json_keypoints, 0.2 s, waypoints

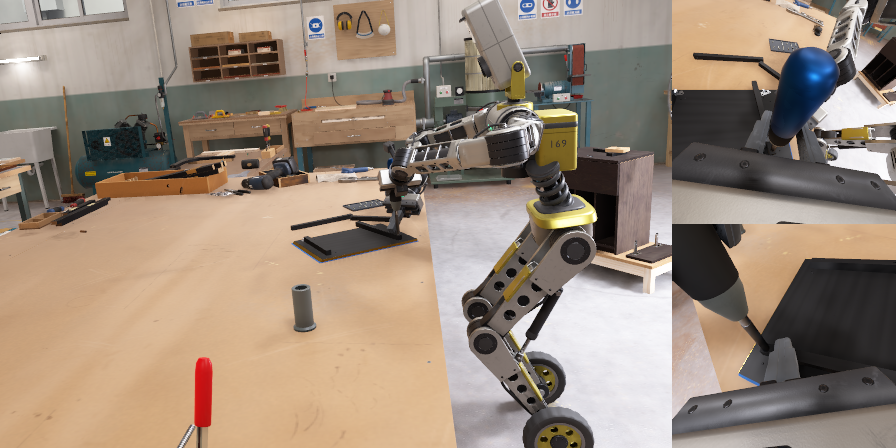R 418 140 37, 36 74 -57, 90 -44 0, 0. L 401 166 155, 19 -83 -53, -97 -23 2, 34. Base. Camera 316 1847 521, 15 -95 -26, -99 -13 -8
{"right": {"points": [375.2, 51.8, 105.7, 409.5, 144.7, 37.0, 427.4, 135.9, 37.0]}, "left": {"points": [379.1, 265.3, 218.5, 375.1, 159.6, 155.7, 427.9, 172.2, 154.5]}, "base": [0.0, 0.0, 0.000]}

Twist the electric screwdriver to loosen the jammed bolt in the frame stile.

{"right": {"points": [374.4, 52.6, 89.2, 407.9, 141.8, 15.5, 425.8, 132.8, 15.5]}, "left": {"points": [367.4, 260.7, 231.2, 371.1, 157.9, 165.6, 414.4, 167.7, 167.7]}, "base": [-0.1, 0.1, 0.000]}
